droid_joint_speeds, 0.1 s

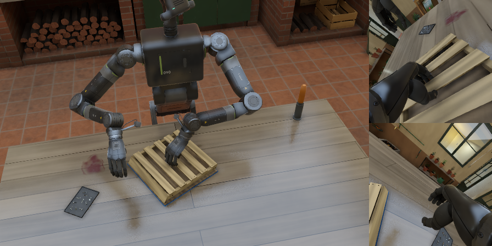R joints 18 51 -20 120 26 -66 39, 488 -298 172, 26 0 -96, 96 0 26, 48, tips 15 15 124, 21 78 125, 4 78 126, -12 79 121, -28 81 109. L joints 52 22 -81 106 41 -57 20, 362 -67 54, 0 0 -100, -46 89 0, 26, tips 15 -26 124, 21 -67 125, 4 -67 125, -12 -68 121, -28 -63 109. Torso joints 323. Base. Camera 1568 -158 1415, -73 9 -68, 16 99 -4

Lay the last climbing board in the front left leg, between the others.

[0.00, 0.00, 0.00, 0.00, 0.00, 0.00, 0.00, 0.50, 0.000, 0.000, 0.000, 0.000, 0.000, 0.000, 0.000, 0.000, 0.000, 0.000, 0.000, 0.000, 0.000, 0.000, 0.000, 0.00, 0.00, 0.00, 0.00, 0.00, 0.00, 0.00, 0.68, -0.001, 0.016, 0.001, 0.001, -0.015, 0.002, -0.003, -0.015, 0.000, 0.000, -0.013, 0.000, 0.000, -0.022, 0.000, 0.000, 0.000, 0.000, 0.00]
